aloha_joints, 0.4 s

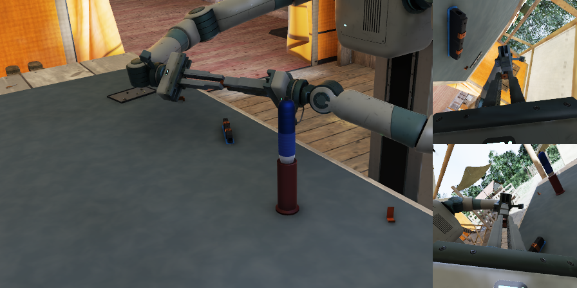R joints 73 25 -85 58 -12 86 -55, 622 -10 150, -50 86 0, 61 35 -71, 11. L joints 35 42 -51 121 -131 14 140, 599 13 146, 51 -86 2, 60 37 71, 17. Torso joints 582. Base. Camera 1254 1118 573, -43 -80 -42, -86 50 -6
[0.613, 0.739, -0.895, 2.119, -2.282, 0.236, 2.450, 0.13, 1.268, 0.434, -1.480, 1.016, -0.209, 1.508, -0.967, 0.09, 0.582, 0.000, 0.000, 0.000]

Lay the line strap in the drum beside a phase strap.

[0.616, 0.740, -0.899, 2.118, -2.279, 0.238, 2.450, 0.11, 1.270, 0.434, -1.480, 1.015, -0.208, 1.507, -0.965, 0.21, 0.582, 0.000, 0.000, 0.000]
